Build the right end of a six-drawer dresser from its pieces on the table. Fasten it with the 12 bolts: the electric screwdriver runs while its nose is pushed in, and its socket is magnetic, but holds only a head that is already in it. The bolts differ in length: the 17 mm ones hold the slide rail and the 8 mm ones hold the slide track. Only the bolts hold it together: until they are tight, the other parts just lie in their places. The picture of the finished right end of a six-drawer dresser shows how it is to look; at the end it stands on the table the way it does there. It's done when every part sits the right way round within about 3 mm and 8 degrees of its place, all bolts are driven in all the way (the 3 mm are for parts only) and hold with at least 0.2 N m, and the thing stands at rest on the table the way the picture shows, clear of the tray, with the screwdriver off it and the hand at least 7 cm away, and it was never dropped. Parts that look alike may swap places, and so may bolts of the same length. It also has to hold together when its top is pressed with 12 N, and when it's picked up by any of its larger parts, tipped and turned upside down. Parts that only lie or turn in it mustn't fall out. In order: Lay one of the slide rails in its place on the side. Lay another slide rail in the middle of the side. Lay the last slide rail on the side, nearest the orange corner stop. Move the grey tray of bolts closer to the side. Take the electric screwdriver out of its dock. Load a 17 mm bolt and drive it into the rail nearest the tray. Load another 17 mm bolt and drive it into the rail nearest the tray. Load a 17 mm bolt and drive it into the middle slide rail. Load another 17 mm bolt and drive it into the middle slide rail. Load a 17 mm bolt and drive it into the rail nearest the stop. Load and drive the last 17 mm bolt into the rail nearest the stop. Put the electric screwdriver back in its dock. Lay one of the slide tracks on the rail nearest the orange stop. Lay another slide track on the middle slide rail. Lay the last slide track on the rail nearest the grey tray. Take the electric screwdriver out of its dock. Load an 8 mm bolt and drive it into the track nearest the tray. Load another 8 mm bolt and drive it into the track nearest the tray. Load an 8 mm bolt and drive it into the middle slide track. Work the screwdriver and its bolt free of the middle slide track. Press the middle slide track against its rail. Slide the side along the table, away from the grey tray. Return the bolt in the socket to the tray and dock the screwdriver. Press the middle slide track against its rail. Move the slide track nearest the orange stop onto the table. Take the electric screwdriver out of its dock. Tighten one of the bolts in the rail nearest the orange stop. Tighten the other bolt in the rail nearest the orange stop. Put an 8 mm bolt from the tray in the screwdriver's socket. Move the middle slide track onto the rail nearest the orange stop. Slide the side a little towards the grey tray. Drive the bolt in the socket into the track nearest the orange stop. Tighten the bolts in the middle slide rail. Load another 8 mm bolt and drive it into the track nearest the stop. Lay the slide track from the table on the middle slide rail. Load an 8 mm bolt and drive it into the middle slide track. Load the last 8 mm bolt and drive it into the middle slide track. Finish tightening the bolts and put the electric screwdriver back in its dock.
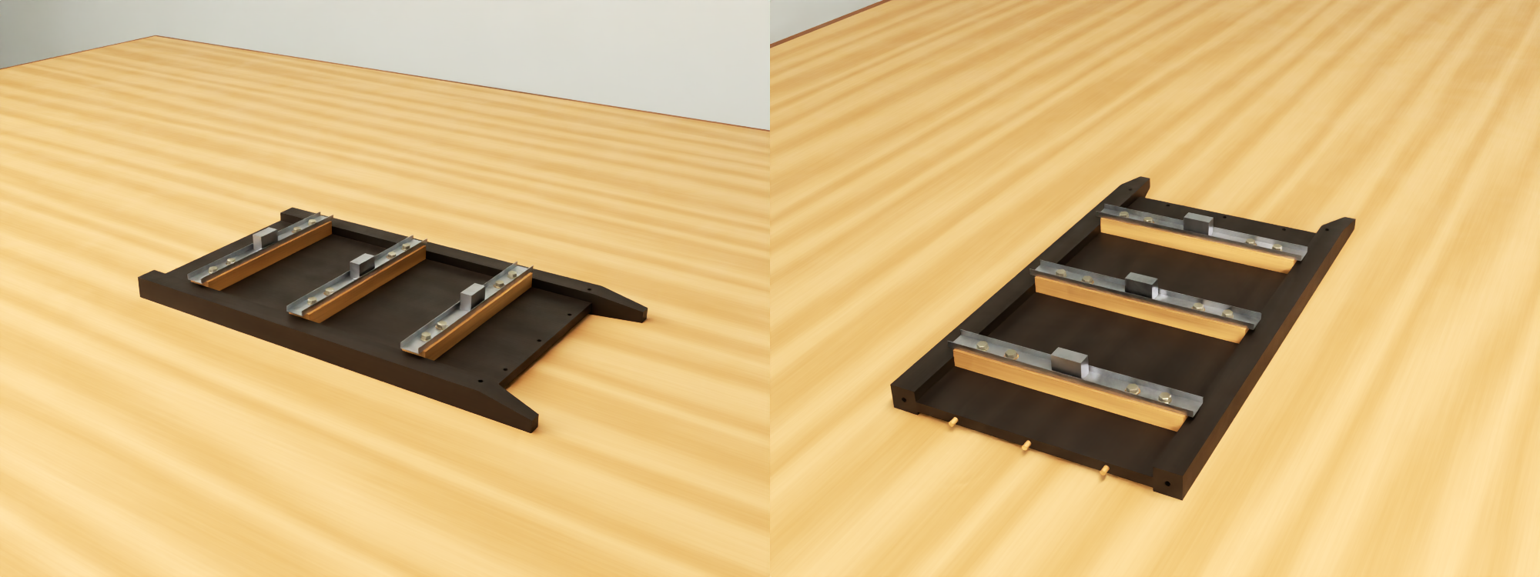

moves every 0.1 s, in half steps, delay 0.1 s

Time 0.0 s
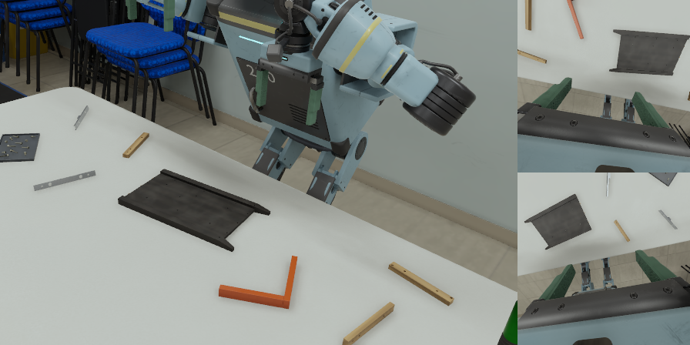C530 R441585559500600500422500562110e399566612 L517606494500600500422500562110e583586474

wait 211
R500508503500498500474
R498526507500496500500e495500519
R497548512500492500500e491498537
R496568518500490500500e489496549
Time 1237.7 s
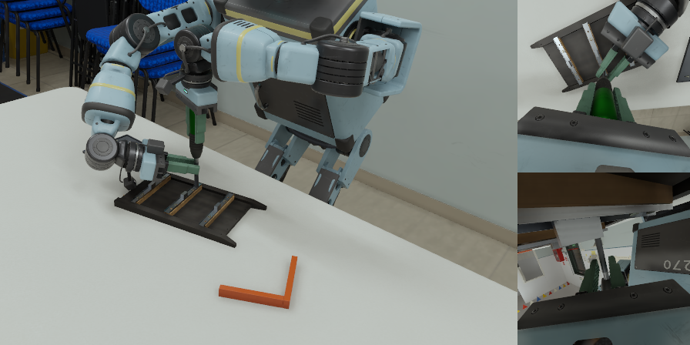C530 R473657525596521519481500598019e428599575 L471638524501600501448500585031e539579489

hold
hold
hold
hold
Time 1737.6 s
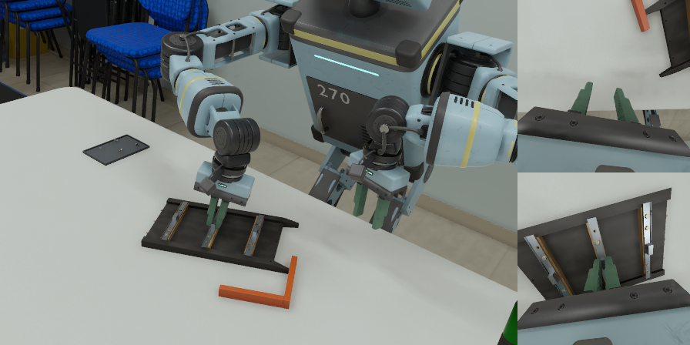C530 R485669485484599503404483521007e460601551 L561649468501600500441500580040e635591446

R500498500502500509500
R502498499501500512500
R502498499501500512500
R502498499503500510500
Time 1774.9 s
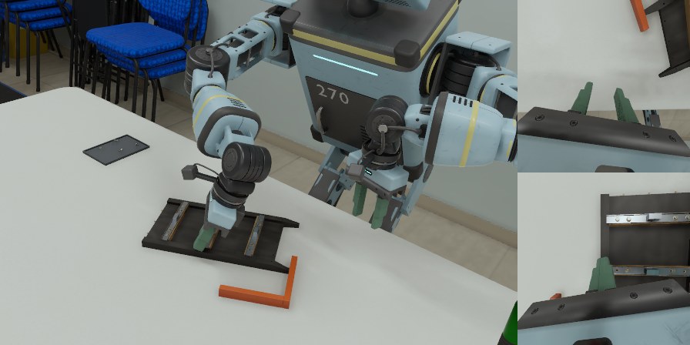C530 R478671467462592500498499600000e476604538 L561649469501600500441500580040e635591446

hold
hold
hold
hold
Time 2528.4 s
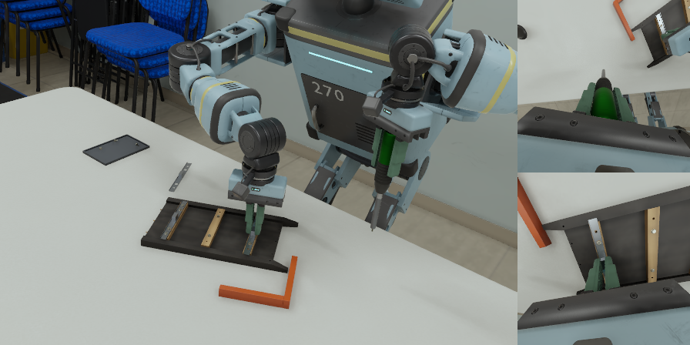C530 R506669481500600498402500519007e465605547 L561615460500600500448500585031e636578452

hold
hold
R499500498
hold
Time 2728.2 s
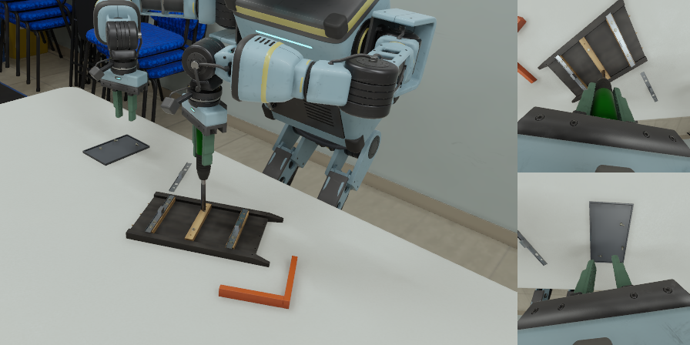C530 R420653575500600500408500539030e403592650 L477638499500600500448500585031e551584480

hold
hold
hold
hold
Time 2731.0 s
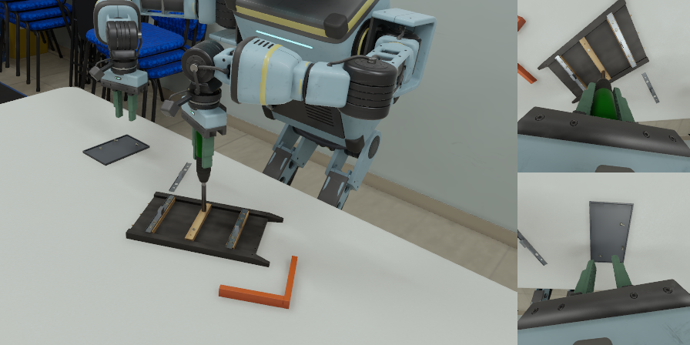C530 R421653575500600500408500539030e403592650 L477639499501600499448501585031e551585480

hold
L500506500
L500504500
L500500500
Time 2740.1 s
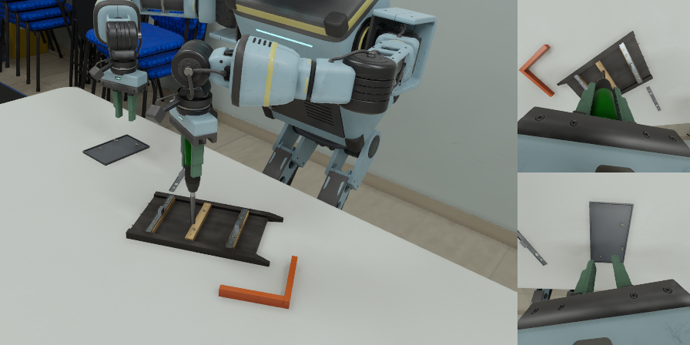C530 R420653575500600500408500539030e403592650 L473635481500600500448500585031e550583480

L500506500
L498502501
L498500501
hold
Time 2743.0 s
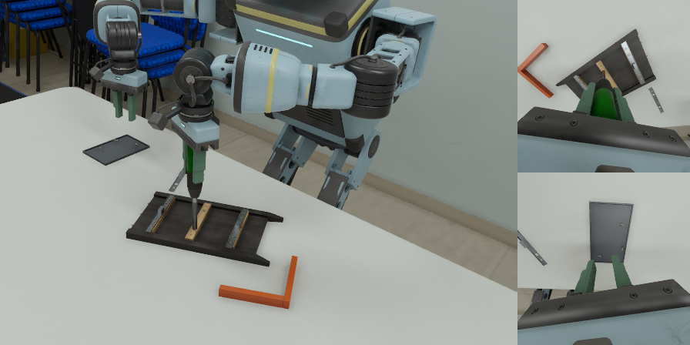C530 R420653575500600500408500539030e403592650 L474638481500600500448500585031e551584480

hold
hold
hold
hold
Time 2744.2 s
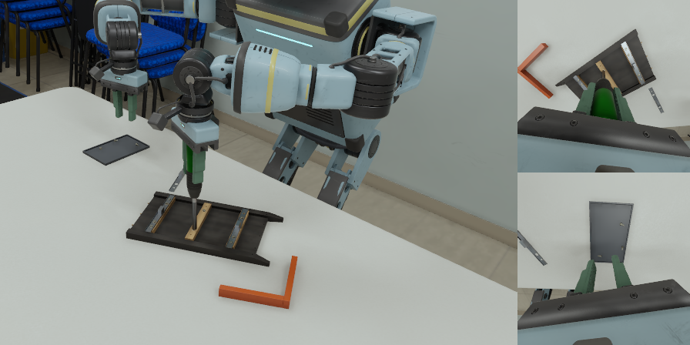C530 R420653575500600500408500539030e403592650 L474638481500600500448500585031e551584480

hold
hold
hold
hold
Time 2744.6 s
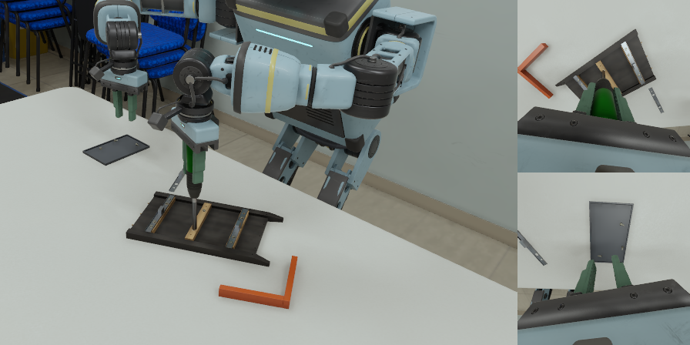C530 R420653575500600500408500539030e403592650 L474638481500600500448500585031e551584480

hold
hold
hold
hold
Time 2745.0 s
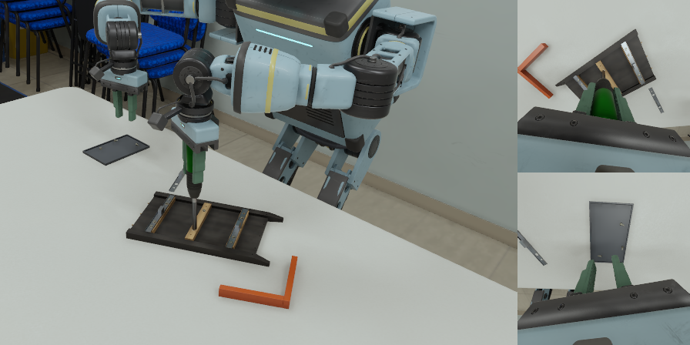C530 R420653575500600500408500539030e403592650 L474638481500600500448500585031e551584480

hold
hold
hold
hold
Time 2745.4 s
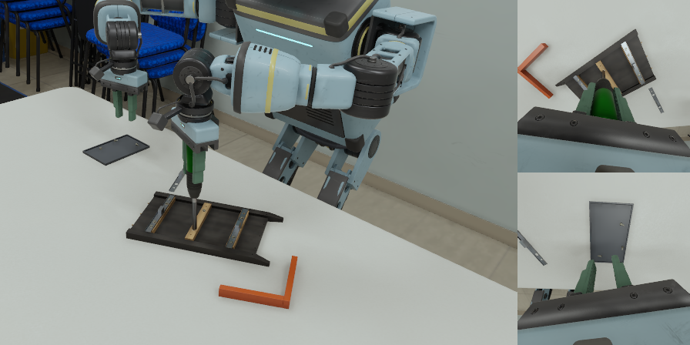C530 R420653575500600500408500539030e403592650 L474638481500600500448500585031e551584480

hold
hold
hold
hold
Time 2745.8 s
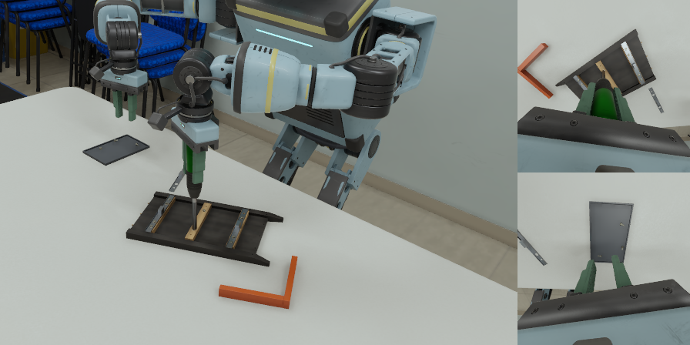C530 R420653575500600500408500539030e403592650 L474638481500600500448500585031e551584480

hold
hold
hold
L499506498
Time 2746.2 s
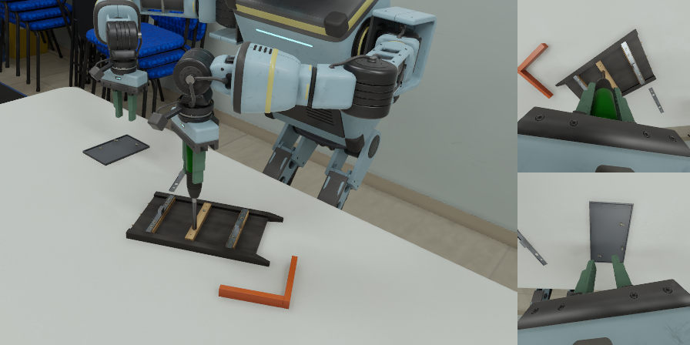C530 R420653575500600500408500539030e403592650 L474638481500600500448500585031e551584480

L499508498
L499510498
L500510497
L500512500
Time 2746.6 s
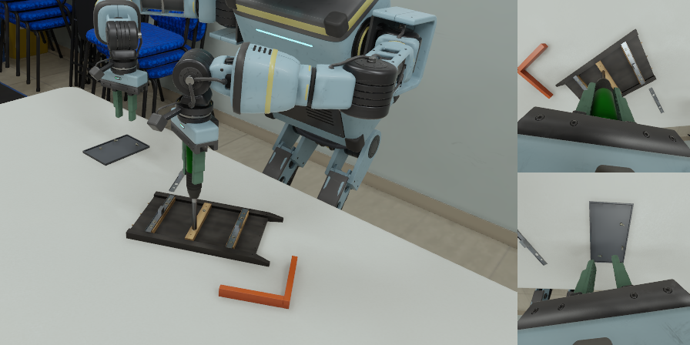C530 R420653575500600500408500539030e403592650 L474638481500600500448500585031e551585480

L501512502
hold
L504512499
hold
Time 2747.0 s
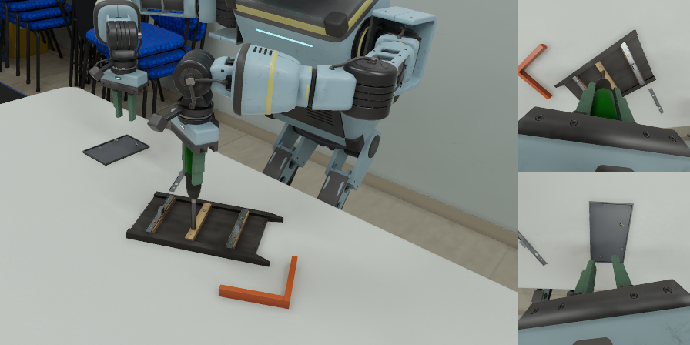C530 R420653575500600500408500539030e403592650 L474639481499600501448499585031e552585480

hold
L499510498
L500508497499500498500
L502508499
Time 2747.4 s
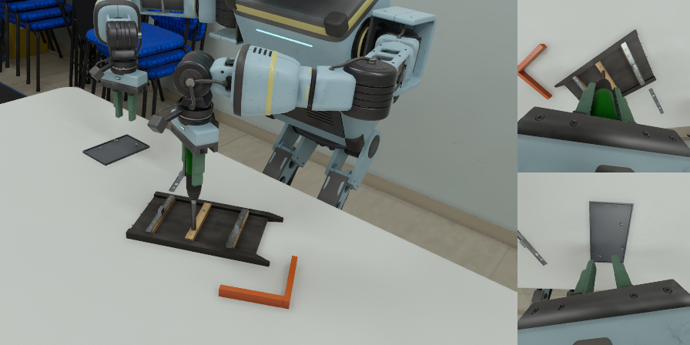C530 R420653575500600500408500539030e403592650 L474639481499600500448499585031e551585480

hold
hold
L500510497
hold
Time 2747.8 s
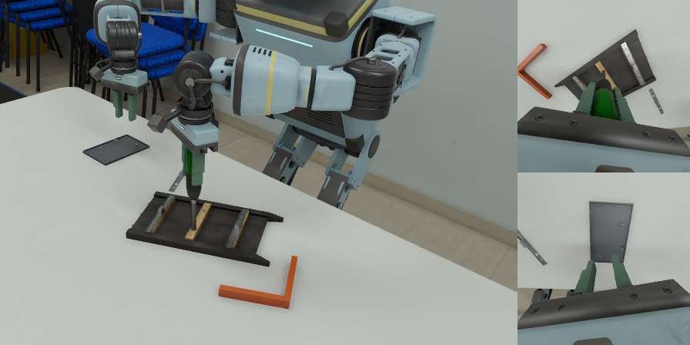C530 R420653575500600500408500539030e403592650 L474639481499600500448500585031e551585480

hold
L502508499
L502506499
L502502499
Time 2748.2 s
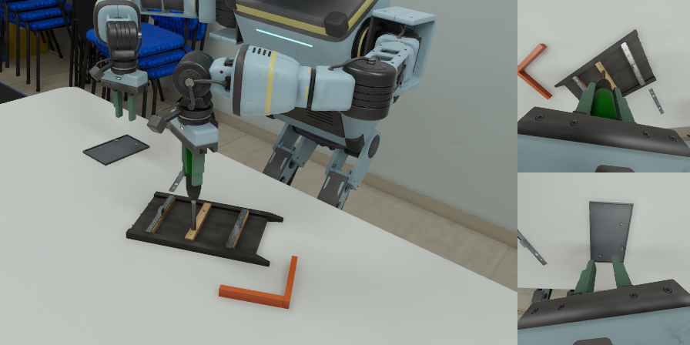C530 R420653575500600500408500539030e403592650 L474639481500600500448500585031e551585480

L502500499
L503500498
hold
hold
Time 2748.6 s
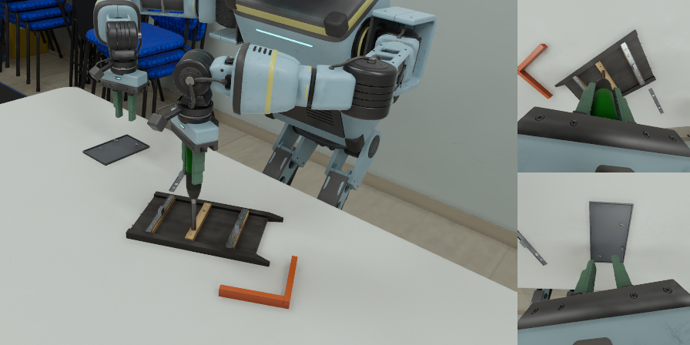C530 R420653575500600500408500539030e403592650 L474639481499600500448500585031e551585480

L502502499
hold
hold
hold
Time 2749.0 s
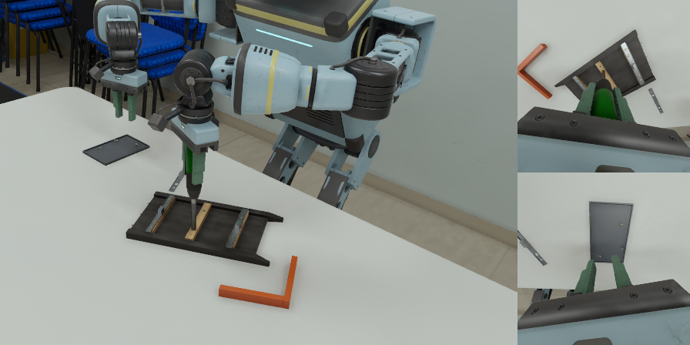C530 R420653575500600500408500539030e403592650 L474639481499600500448499585031e551585480

hold
hold
hold
hold
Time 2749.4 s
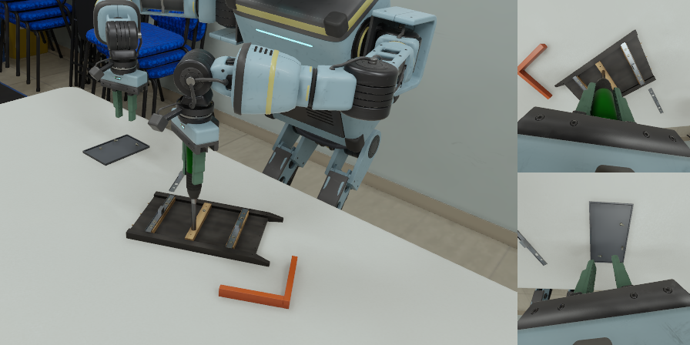C530 R420653575500600500408500539030e403592650 L474639481499600500448499585031e551585480

hold
hold
hold
hold
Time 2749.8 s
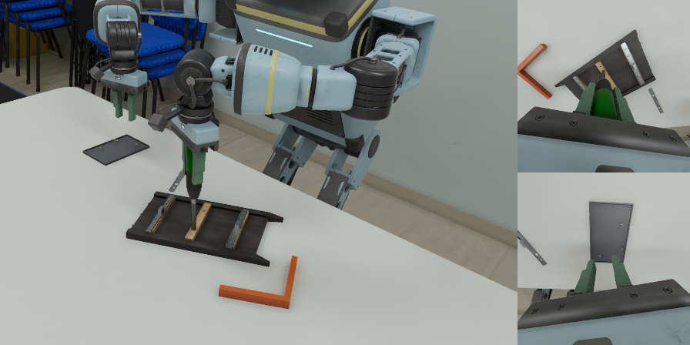C530 R420653575500600500408500539030e403592650 L474639481499600500448499585031e551585480

hold
hold
hold
hold
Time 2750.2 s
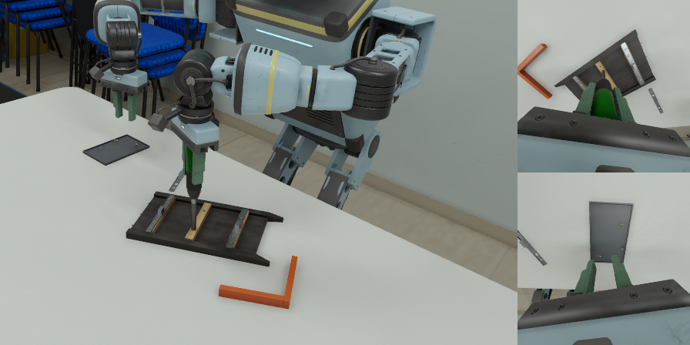C530 R420653575500600500408500539030e403592650 L474639481499600500448499585031e552585480

hold
hold
hold
hold
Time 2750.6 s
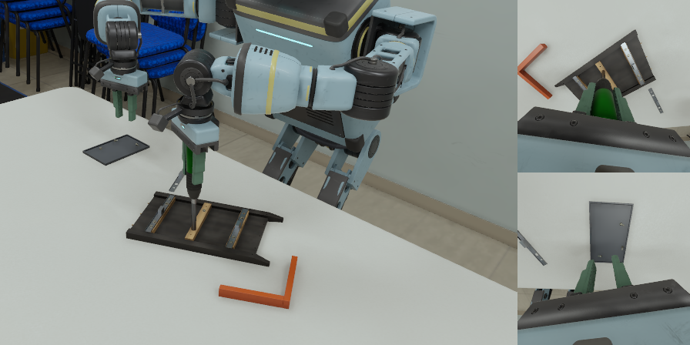C530 R420653575500600500408500539030e403592650 L474639481499600500448499585031e552585480

hold
hold
hold
hold
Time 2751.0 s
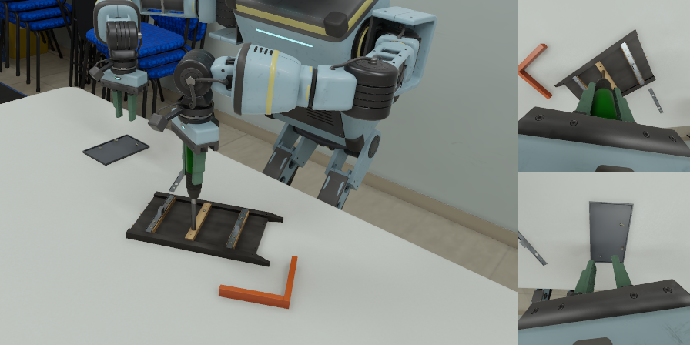C530 R420653575500600500408500539030e403592650 L474639481499600500448499585031e552585480

hold
hold
hold
hold
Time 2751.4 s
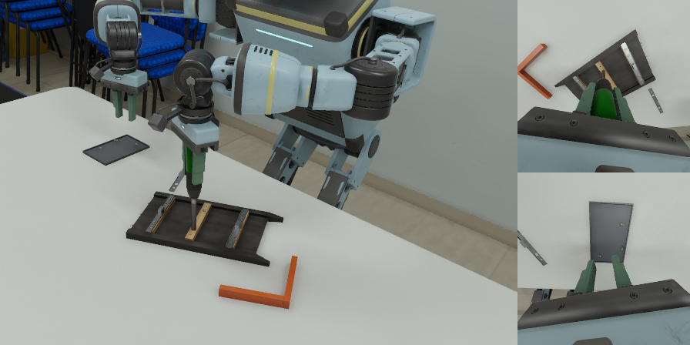C530 R420653575500600500408500539030e403592650 L474639481499600500448499585031e552585480

hold
hold
hold
hold
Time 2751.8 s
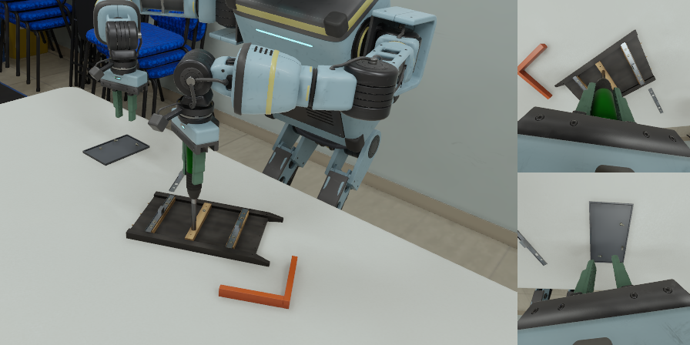C530 R420653575500600500408500539030e403592650 L474639481499600500448499585031e552585480

hold
hold
hold
hold
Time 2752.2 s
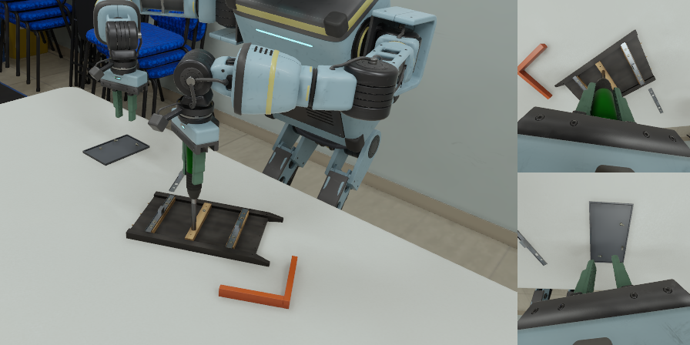C530 R420653575500600500408500539030e403592650 L474639481499600500448499585031e552585480

hold
hold
hold
hold
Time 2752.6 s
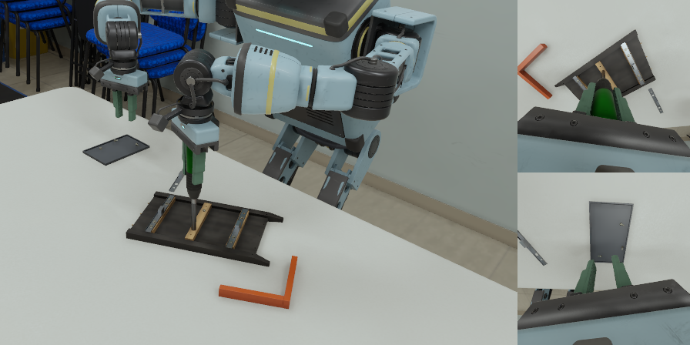C530 R420653575500600500408500539030e403592650 L474639481499600500448499585031e552585480

hold
hold
hold
hold
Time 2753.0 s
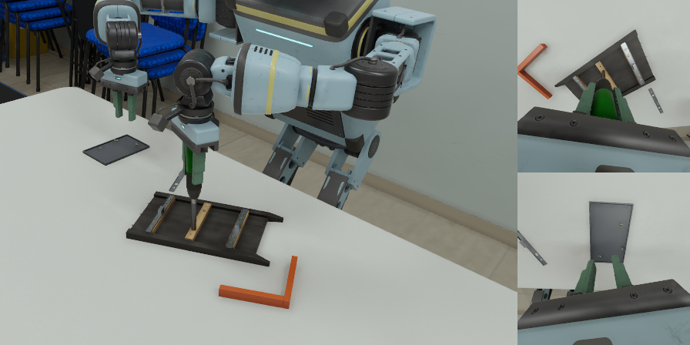C530 R420653575500600500408500539030e403592650 L474639481499600500448499585031e552585480

hold
hold
hold
hold
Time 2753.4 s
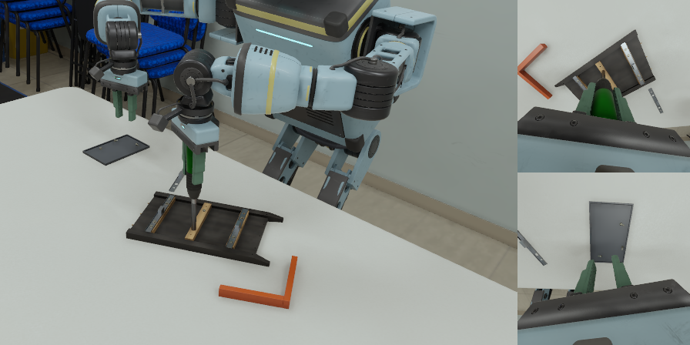C530 R420653575500600500408500539030e403592650 L474639481499600500448499585031e552585480

hold
hold
hold
hold
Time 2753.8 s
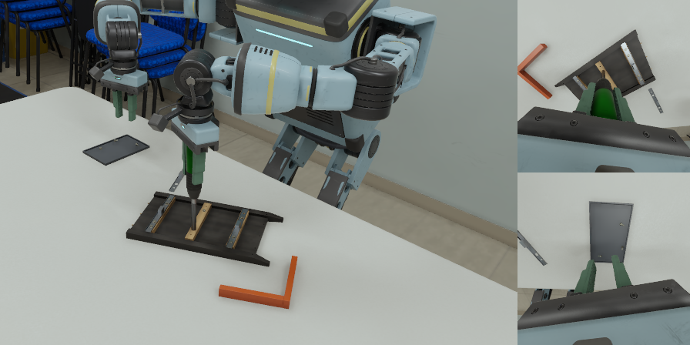C530 R420653575500600500408500539030e403592650 L474639481499600500448499585031e552585480

hold
hold
hold
hold
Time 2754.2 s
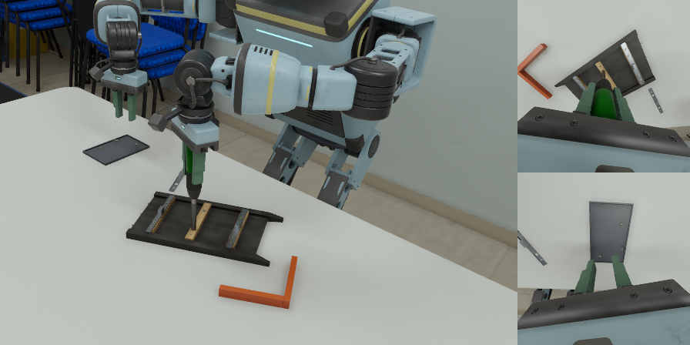C530 R420653575500600500408500539030e403592650 L474639481499600500448499585031e552585480

hold
hold
hold
hold
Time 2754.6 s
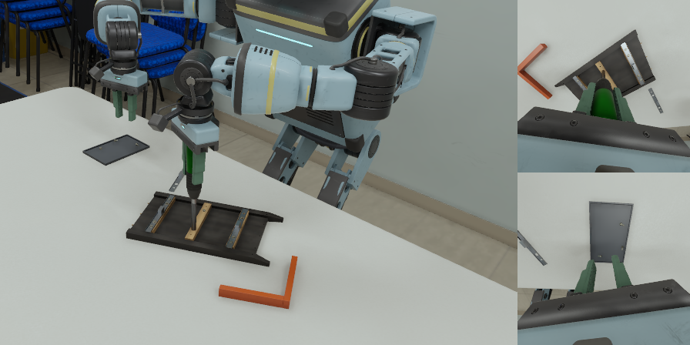C530 R420653575500600500408500539030e403592650 L474639481499600500448499585031e552585480

hold
hold
hold
hold
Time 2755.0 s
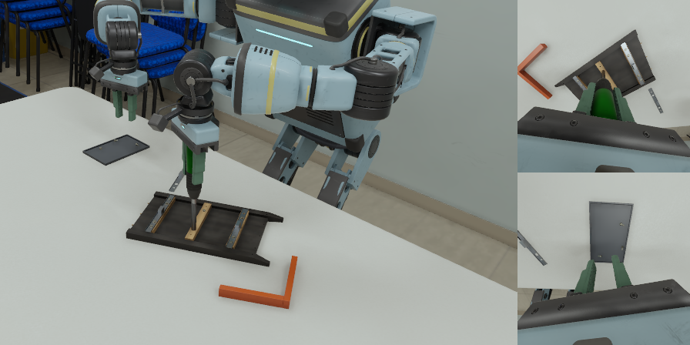C530 R420653575500600500408500539030e403592650 L474639481499600500448499585031e552585480

hold
hold
hold
hold
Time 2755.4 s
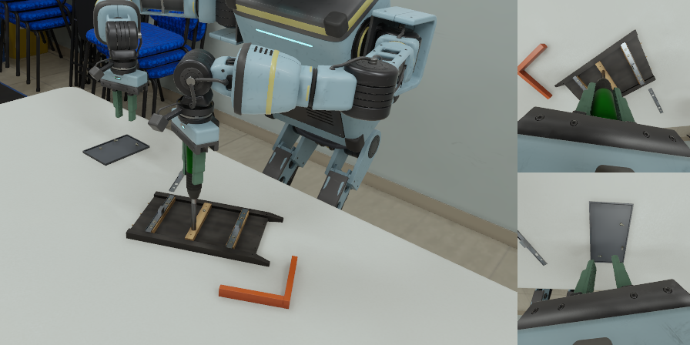C530 R420653575500600500408500539030e403592650 L474639481499600500448499585031e552585480

hold
hold
hold
hold
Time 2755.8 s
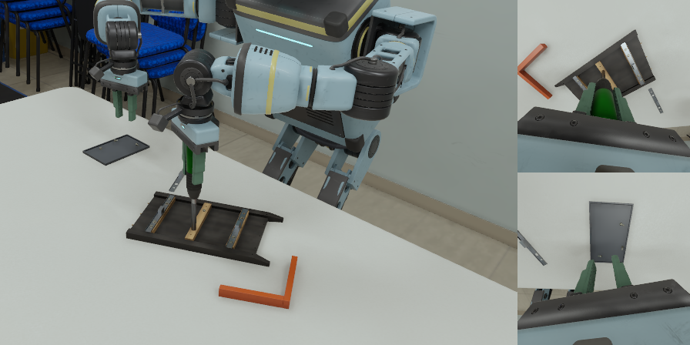C530 R420653575500600500408500539030e403592650 L474639481499600500448499585031e552585480

hold
hold
hold
hold
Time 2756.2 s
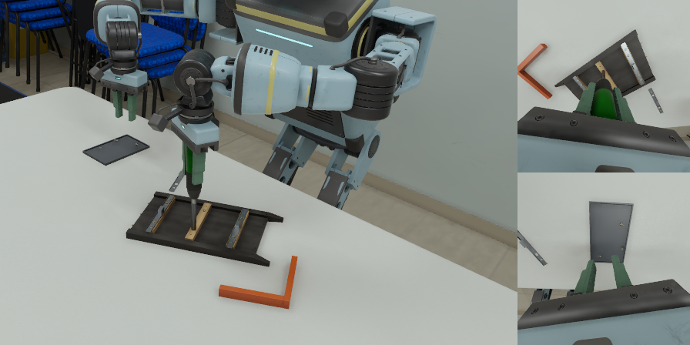C530 R420653575500600500408500539030e403592650 L474639481499600500448499585031e552585480

hold
hold
hold
hold
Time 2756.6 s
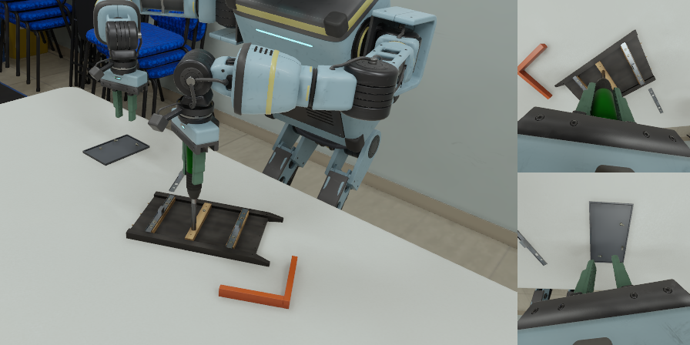C530 R420653575500600500408500539030e403592650 L474639481499600500448499585031e552585480

hold
hold
hold
hold
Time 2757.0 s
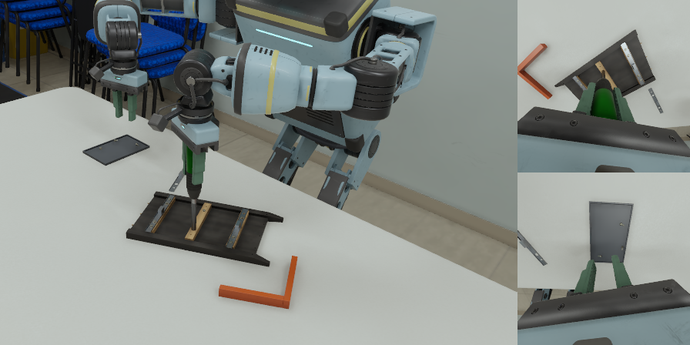C530 R420653575500600500408500539030e403592650 L474639481499600500448499585031e552585480

hold
hold
hold
hold
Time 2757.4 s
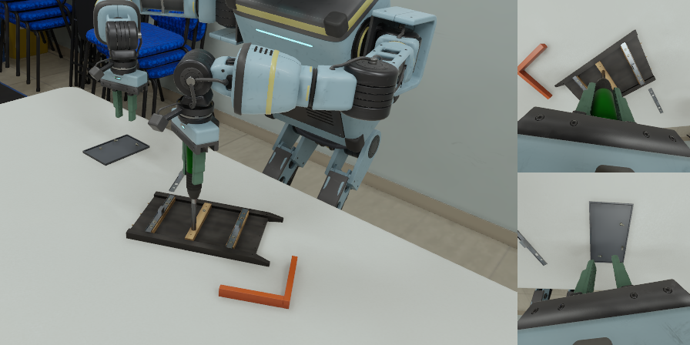C530 R420653575500600500408500539030e403592650 L474639481499600500448499585031e552585480

hold
hold
hold
hold
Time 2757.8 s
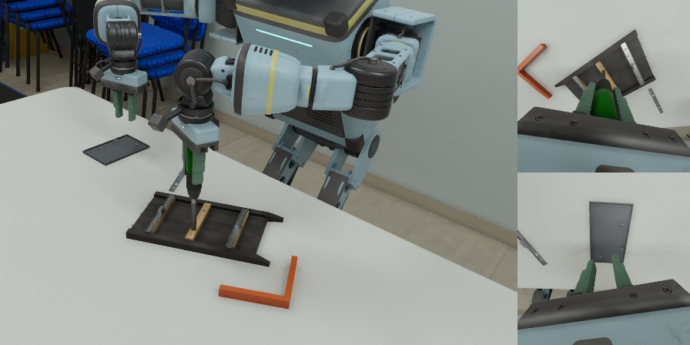C530 R420653575500600500408500539030e403592650 L474639481499600500448499585031e552585480

hold
hold
R500500500500500500479
R501500502500512500500
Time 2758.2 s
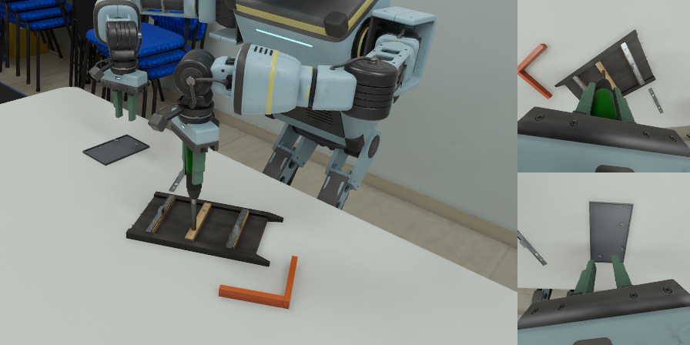C530 R420653575500600500408500539030e403592650 L474639481499600500448499585031e552585480

R501502502500532500500
R504504502500556500500
R506504501500578500500
R506504501500592500500
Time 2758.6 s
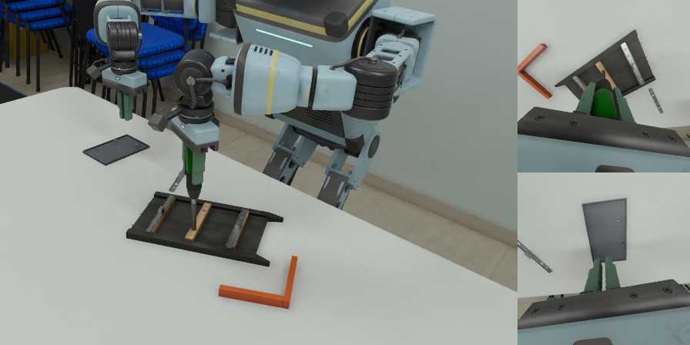C530 R421653576500600500419500559007e403592650 L474639481499600500448499585031e552585480

R506506501500596500500e499500498
R506506501500600500500
R506504501500600500500
R504504499500600500500
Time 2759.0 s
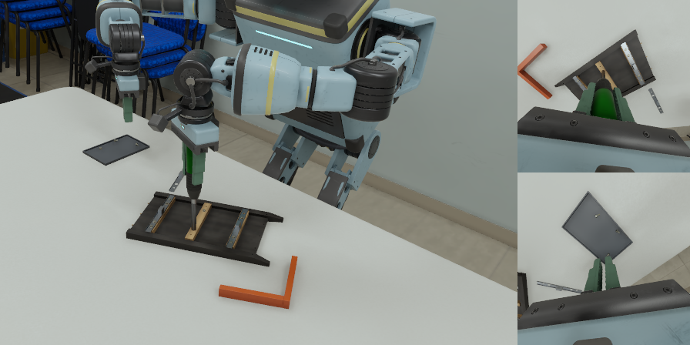C530 R422654576499600500477500597007e403593650 L474639481499600500448499585031e551586480

R504506499500600500500e500500497
R507506499500600500500
R508506501500600500500
R507506502500600500500
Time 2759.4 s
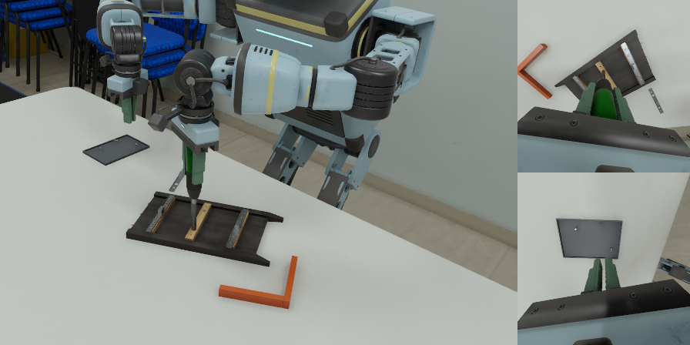C530 R423655576499600501549500587007e403594649 L474639481499600500448499585031e552585480

R504504502500600500500 L502502499
R503504500500600500500e500498500
R506506501500600500500
R506506501500602500500
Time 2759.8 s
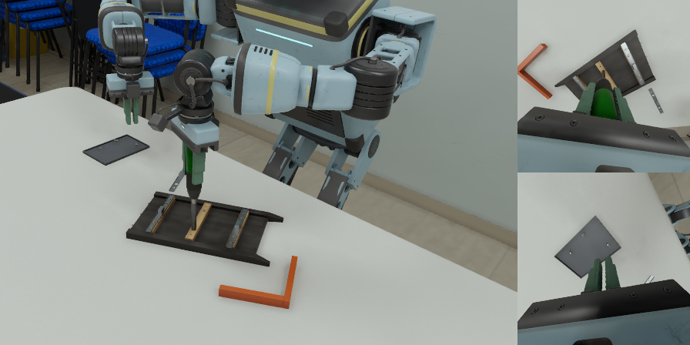C530 R424656576500600501595500531007e403595649 L474639481499600500448499585031e552585480

R507506502500600500500
R505504504500600500500
R506504501500600500500e500500503
R506504501500600500500
